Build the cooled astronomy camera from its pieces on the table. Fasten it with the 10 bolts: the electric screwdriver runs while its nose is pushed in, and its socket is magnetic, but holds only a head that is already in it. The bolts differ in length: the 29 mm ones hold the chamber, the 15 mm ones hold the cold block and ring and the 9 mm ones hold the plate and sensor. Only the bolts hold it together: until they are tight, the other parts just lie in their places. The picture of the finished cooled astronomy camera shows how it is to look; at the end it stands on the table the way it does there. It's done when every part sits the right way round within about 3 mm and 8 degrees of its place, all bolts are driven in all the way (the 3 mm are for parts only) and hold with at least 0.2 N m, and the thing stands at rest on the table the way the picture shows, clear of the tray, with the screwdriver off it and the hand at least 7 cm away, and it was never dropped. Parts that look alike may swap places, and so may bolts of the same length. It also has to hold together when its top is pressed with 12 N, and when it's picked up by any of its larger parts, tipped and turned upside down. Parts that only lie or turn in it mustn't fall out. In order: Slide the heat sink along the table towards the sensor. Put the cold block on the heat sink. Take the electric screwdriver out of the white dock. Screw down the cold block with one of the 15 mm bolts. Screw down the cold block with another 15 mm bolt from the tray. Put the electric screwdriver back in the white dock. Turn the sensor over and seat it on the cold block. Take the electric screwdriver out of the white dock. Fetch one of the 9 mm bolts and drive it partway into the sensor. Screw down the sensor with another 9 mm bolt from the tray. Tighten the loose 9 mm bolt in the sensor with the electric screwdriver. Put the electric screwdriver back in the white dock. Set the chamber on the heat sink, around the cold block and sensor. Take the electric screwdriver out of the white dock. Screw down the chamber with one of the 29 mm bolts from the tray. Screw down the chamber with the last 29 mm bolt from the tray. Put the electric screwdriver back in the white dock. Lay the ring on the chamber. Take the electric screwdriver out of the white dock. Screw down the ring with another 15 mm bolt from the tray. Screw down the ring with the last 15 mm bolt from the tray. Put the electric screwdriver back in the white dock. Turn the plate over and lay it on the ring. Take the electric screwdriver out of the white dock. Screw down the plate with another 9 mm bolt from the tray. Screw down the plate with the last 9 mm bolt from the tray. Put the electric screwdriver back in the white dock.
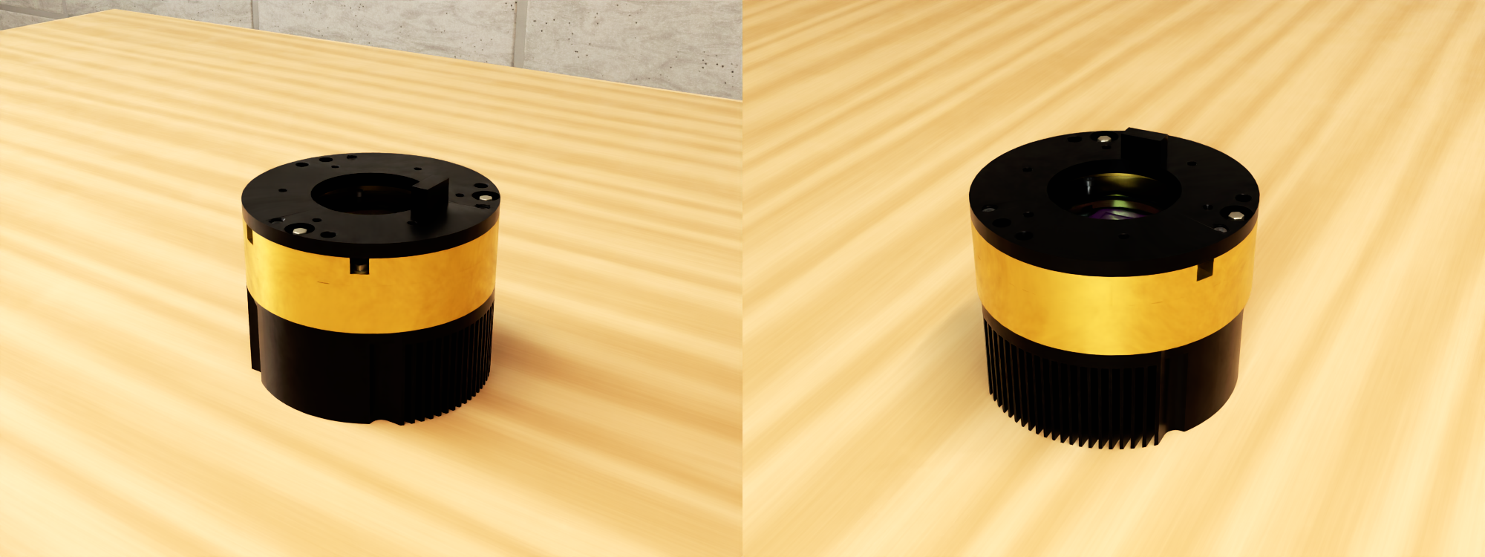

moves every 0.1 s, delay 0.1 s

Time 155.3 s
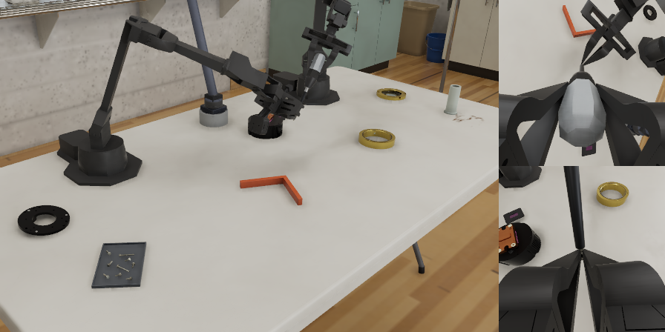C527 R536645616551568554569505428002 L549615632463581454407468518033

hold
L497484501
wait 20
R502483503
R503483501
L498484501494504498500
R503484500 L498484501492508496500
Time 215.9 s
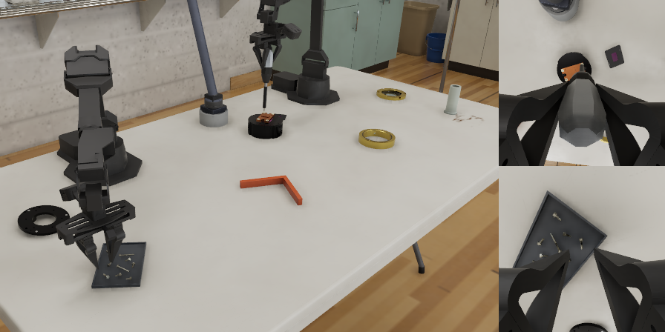C527 R429669468501600501423501436030 L514624670496600496562505578033

L500488503
L500488503
hold
L500486502
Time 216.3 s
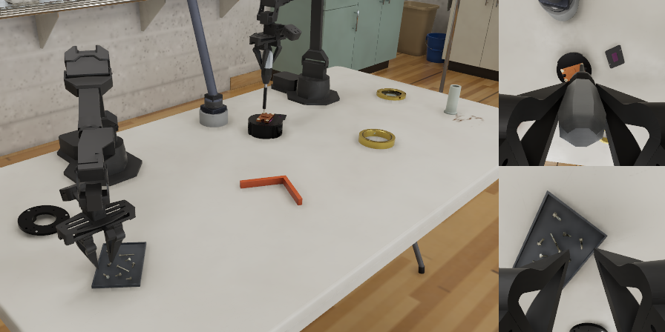C527 R429669468501600501423501436030 L514625671496600496562505578033

hold
hold
hold
hold
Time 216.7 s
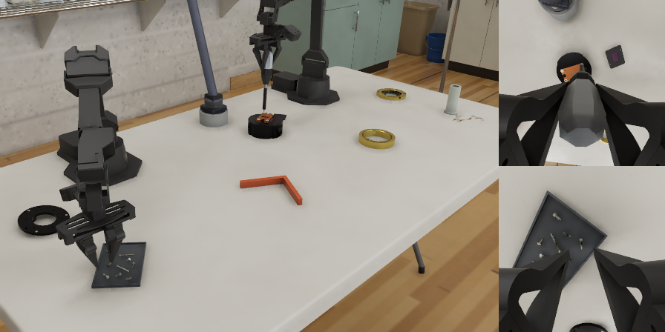C527 R429669468501600501423501436030 L514625671496600496562505578033

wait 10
L500486502
L500488502
L500490502
L500492502
L500492502
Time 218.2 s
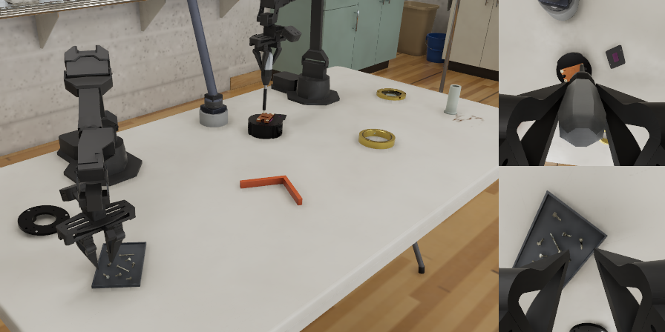C527 R429669468501600501423501436030 L514626671496600496562506578033

L499492501
L499493501
hold
L499493502
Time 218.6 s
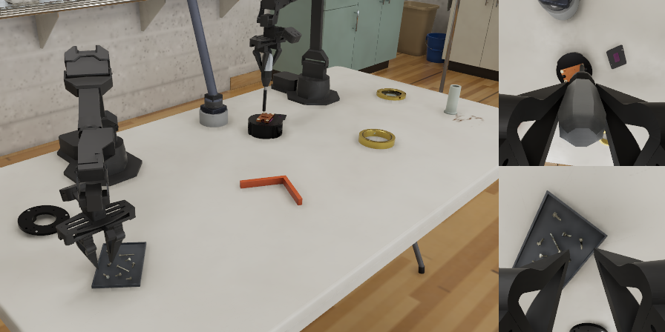C527 R429669468501600501423501436030 L514627671496600495562507578033

L500493501
L499494501
hold
L500494501
